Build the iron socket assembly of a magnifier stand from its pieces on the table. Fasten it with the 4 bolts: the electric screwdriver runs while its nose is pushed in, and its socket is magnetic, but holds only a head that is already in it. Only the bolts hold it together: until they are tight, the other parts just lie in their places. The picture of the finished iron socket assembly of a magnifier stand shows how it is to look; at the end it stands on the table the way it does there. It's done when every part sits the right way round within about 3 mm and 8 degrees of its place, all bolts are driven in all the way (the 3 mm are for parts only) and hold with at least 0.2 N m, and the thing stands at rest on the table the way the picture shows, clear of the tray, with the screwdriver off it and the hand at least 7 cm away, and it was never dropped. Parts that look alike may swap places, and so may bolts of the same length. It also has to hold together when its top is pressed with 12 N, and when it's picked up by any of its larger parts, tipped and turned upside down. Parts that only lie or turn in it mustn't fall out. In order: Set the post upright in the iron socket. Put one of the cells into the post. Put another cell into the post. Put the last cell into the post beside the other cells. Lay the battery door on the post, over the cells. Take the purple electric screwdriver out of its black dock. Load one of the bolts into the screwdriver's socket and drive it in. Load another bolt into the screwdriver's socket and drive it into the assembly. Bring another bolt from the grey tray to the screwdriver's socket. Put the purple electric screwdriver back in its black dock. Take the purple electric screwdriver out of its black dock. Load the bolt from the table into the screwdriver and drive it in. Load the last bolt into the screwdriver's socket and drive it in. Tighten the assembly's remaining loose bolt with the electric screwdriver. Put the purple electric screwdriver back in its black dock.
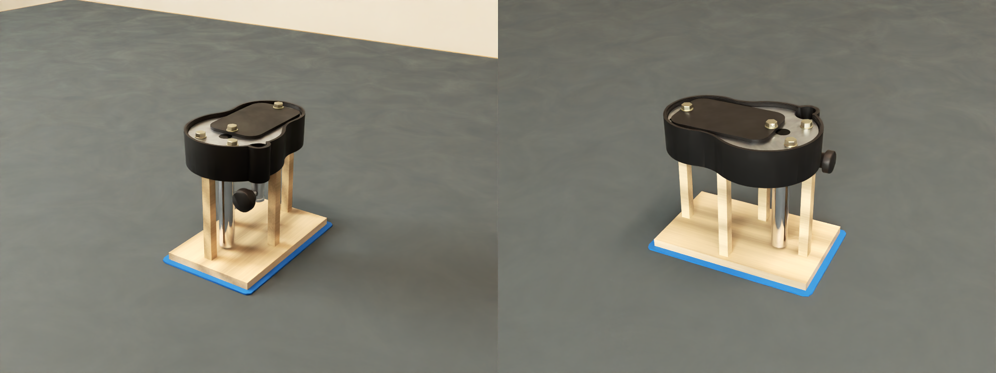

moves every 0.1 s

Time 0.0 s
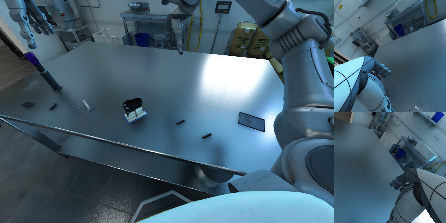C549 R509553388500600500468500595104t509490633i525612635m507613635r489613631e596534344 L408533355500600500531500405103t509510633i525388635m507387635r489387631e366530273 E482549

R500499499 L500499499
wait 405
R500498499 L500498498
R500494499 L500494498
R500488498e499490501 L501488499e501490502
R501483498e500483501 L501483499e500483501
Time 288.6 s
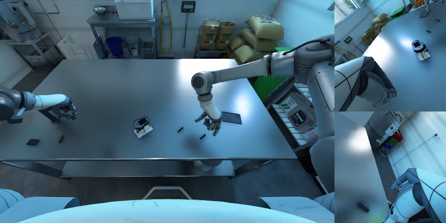C552 R552636331483597483564497424062t510497635i516603635m506547580r489544571e606545327 L397614331500600500436500423000t518453632i518446635m507451567r489453560e352521240 E500552

R501508499i500495500 Lt504466480
R502508499t501503499i500493500 Lt504466480
R501508498t501506499i500492497 Lt504466480
R501508498t502509496i500495498 Lt504466480
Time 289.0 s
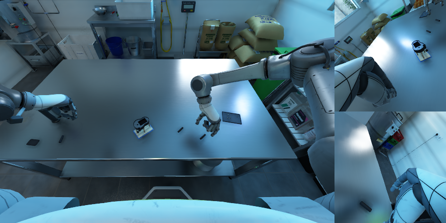C552 R552639331483597483565497424053t511503634i516597636m506547580r489544571e605547327 L397614331500600500436500423000t518453632i518446635m507451567r489453560e352521240 E500552

R501508499t502510493i500495496 Lt504466480
R501507499t503510491i500494494 Lt504466480
R500507499i500491491 Lt504466480
R501508499t501504495i500491493 Lt504466480
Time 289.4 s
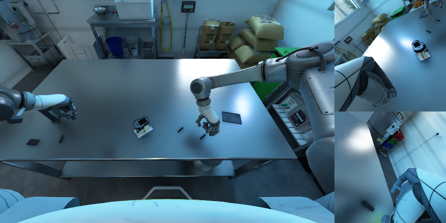C552 R552643331483597483565497424033t514517625i516586628m506547580r489544571e604549327 L397614331500600500436500423000t518453632i518446635m507451567r489453560e352521240 E500552

R501508499t501505497i501491496 Lt504466480
R501508499t501508498i500496499 Lt504466480
R501509499t502508499i501495499 Lt504466480
R502509499t501506500i501495500 Lt504466480
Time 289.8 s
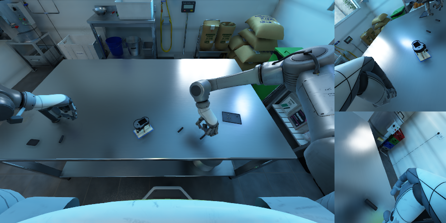C552 R552648331483597483564497424022t515524622i517578624m506547580r489544571e604552327 L397614331500600500436500423000t518453632i518446635m507451567r489453560e352521240 E500552

R502510499t501504500i501495500 Lt504466480
R501510499i500495500 Lt504466480
Rt501504500 Lt504466480
Rt500505499i500494498m500500499r500500499 Lt504466480
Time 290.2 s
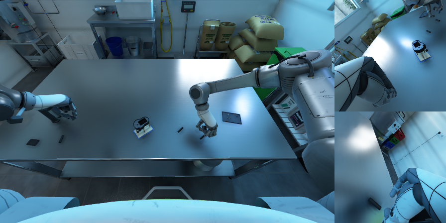C552 R552651331483597482565497424015t516528622i518572624m506547580r489544571e603555328 L397614331500600500436500423000t518453632i518446635m507451567r489453560e352521240 E500552

Rt501514496i502486494m500500497r500500497 Lt504466480
Rt502519493i504480491m500500496r500500497 Lt504466480
Rt499497501i499504502m500501501r500500501 Lt504466480
Rm500500503 Lt504466480
